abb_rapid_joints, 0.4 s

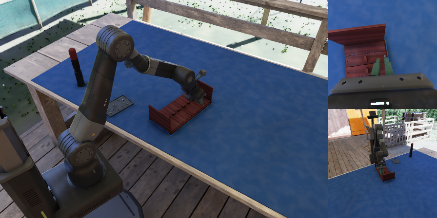R joints -3 39 84 -5 28 2, 678 -42 53, 47 -2 -88, 7 -100 6, 11. Torso joints 303. Base. Camera -75 -755 958, 44 59 -68, 79 -61 -2
MoveAbsJ [-2.9,39.4,84.3,-4.6,28.3,1.9], vmax, fine, tool0;
g_MoveTo 11.1;
Set_torso [302.8];
Set_base [0.0,0.0,0.0];

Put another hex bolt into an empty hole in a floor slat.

MoveAbsJ [-10.2,33.4,99.0,-29.9,20.9,10.1], vmax, fine, tool0;
g_MoveTo 15.6;
Set_base [0.0,-0.1,0.0];
